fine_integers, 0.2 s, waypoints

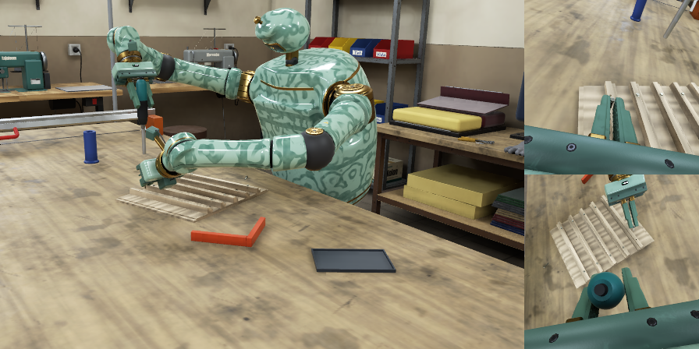R 592 -134 227, 0 60 -80, 100 0 0, 29. L 671 49 57, 7 -86 -51, -100 -9 0, 6. Base. Camera 1205 1282 439, -57 -78 -26, -81 58 2
59196,-13439,22694,-18494,-18487,-6207,2948,67108,4878,5655,16720,-15320,9505,612,0,0,0

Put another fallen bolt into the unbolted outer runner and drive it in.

59224,-13384,22720,-18495,-18482,-6125,121,67382,2850,5206,16721,-15325,9510,0,1,-21,1
